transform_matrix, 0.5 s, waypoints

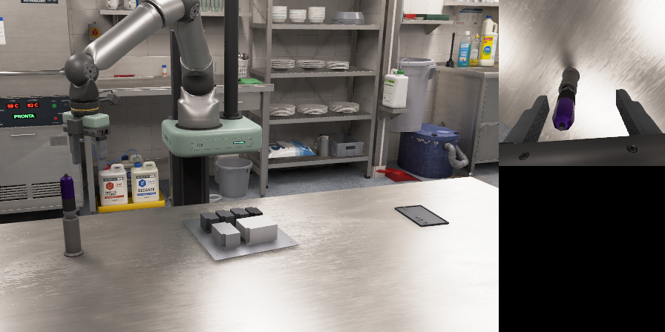R 489 -384 238, 0 0 -100, 75 66 0, 76. Base. Camera 1754 -410 595, -90 32 -29, 33 95 2
matrix: -0.661 0.750 -0.004 0.489 0.750 0.661 0.003 -0.384 0.005 -0.001 -1.000 0.238; gripper: 0.076
base: 0.000 0.000 0.000

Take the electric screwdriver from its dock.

matrix: -0.730 0.683 0.004 0.493 0.683 0.730 0.004 -0.440 0.000 0.005 -1.000 0.256
